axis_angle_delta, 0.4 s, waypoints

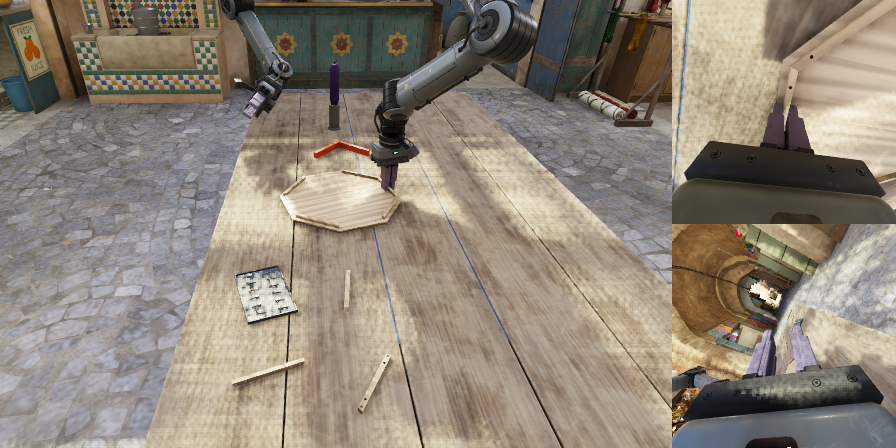R 258 -197 183, 87 50 0, 29 -50 -82, 26. L 144 214 23, -1 -1 -100, 85 -52 0, 8. Base. Camera 1108 771 595, -67 -51 -54, -61 79 1

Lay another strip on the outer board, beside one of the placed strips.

right position: 0.0 0.0 0.0
left position: 0.1 0.1 0.0; rotation: 0.63 -0.61 0.48 0.1; gripper: 2.6
base: 0.0 0.0 0.0
